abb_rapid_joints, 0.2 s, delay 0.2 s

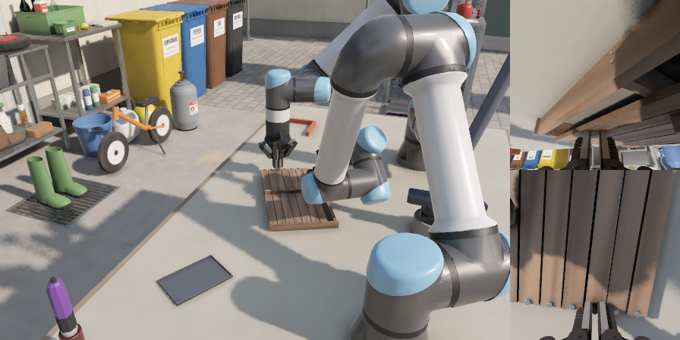R joints 17 15 119 135 90 -105, 487 -144 816, -1 0 -100, 84 54 -1, 5. L joints 55 35 126 205 108 18, 360 -106 811, 64 -37 -68, 50 87 0, 8. Camera 72 1046 1454, 34 -82 -47, -93 -38 -2
T_ROB_R: MoveAbsJ [17.4,15.4,119.4,134.6,89.6,-105.1], vmax, fine, tool0;
T_ROB_R: g_MoveTo 5.4;
T_ROB_L: MoveAbsJ [54.7,34.6,126.2,205.3,108.1,17.6], vmax, fine, tool0;
T_ROB_L: g_MoveTo 8.0;

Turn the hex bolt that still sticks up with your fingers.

T_ROB_R: MoveAbsJ [17.4,15.5,119.3,134.6,90.2,-105.0], vmax, fine, tool0;
T_ROB_R: g_MoveTo 0.0;
T_ROB_L: MoveAbsJ [54.4,36.0,125.8,204.8,107.4,17.7], vmax, fine, tool0;
T_ROB_L: g_MoveTo 8.5;
